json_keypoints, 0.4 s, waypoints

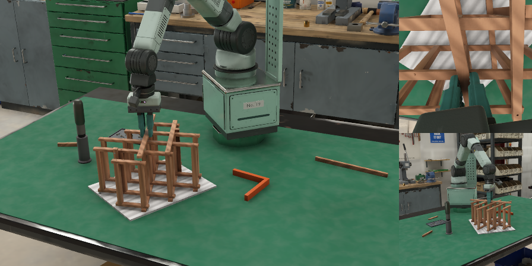R 406 267 192, 0 0 -100, -93 36 0, 13. Camera 739 1894 896, -27 -88 -40, -95 31 -3
{"arm": {"points": [405.9, 267.2, 312.5, 421.6, 261.2, 192.5, 390.7, 273.0, 192.5]}}

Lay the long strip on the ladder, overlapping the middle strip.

{"arm": {"points": [405.4, 267.5, 307.9, 415.1, 263.7, 188.0, 396.2, 271.0, 187.9]}}
